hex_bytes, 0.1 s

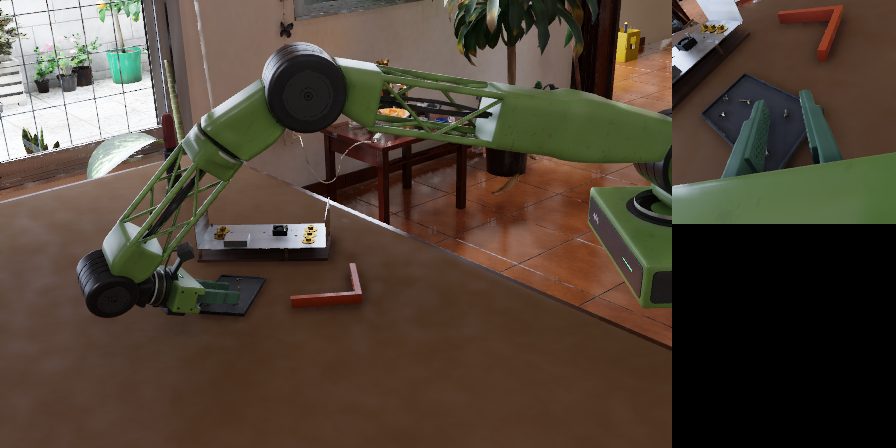R -220 695 1324, 78 38 50, 54 0 -84, 34. Base. Camera 725, -2 39 92, 100 4 0

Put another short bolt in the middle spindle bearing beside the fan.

7FC7FC807800800800E75800800800
